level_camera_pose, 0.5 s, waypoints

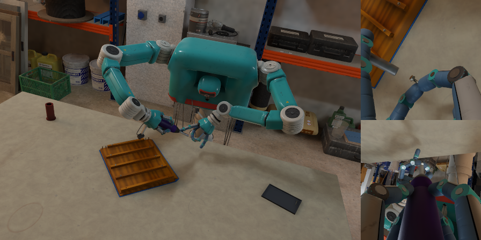R 28 723 1092, 72 57 39, -16 -41 90, 29, tips 0 -21 122, 21 0 123, 0 22 122, -21 0 122. L 150 827 1159, -64 76 -13, -20 0 98, 0, tips 0 5 110, 76 0 122, 0 -6 111, -75 0 122. Base. Camera 915, 6 53 85, 99 -12 0
R507681523572557539484459590029t500500500i500500500m500500500r500500500 L538707540436576487480500598000t500500500i500500500m500500500r500500500 B500500500

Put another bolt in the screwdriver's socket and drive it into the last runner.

R509681526570562535492458591014t501524486i466500478m506468479r532500479 Lt500496496i501500499m500507496r499500500
